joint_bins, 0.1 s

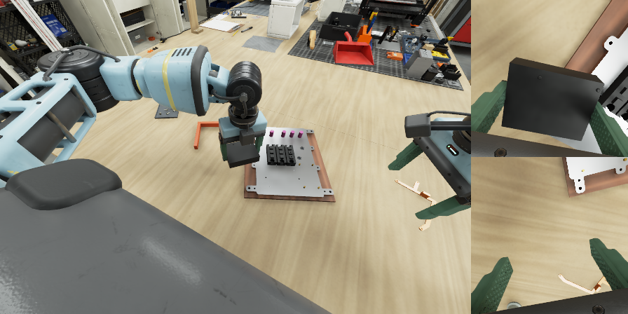R joints 133 41 -93 107 -79 93 -49, 489 -180 200, 0 0 -100, 91 42 0, 91. L joints 117 40 -91 106 -93 88 111, 497 176 95, 0 1 -100, 70 -71 -1, 90. Torso joints 360. Base. Head 28 52. Camera 197 35 494, 54 29 -79, 47 -88 0

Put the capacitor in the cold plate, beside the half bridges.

128 128 128 128 128 128 128 210 128 115 128 120 128 128 122 187 128 128 128 128 128 128
